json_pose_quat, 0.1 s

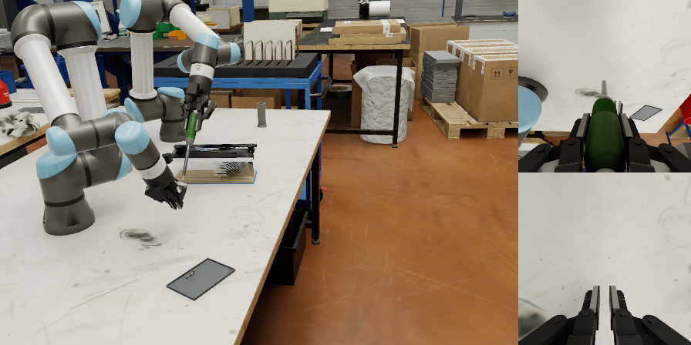R 415 -407 94, 12 48 -87, 98 6 17, 10. L 392 -166 254, -6 -54 -84, 100 -5 -4, 30. Camera 982 -1583 703, -24 89 -38, 97 24 -4
{"right": {"position": [0.415, -0.407, 0.094], "rotation": [0.120, -0.647, -0.719, -0.224], "gripper": 0.010}, "left": {"position": [0.392, -0.166, 0.254], "rotation": [0.182, 0.692, 0.664, -0.218], "gripper": 0.030}}

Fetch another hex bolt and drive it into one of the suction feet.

{"right": {"position": [0.421, -0.419, 0.093], "rotation": [0.096, -0.590, -0.771, -0.219]}, "left": {"position": [0.365, -0.149, 0.267], "rotation": [0.145, 0.662, 0.714, -0.175], "gripper": 0.000}}
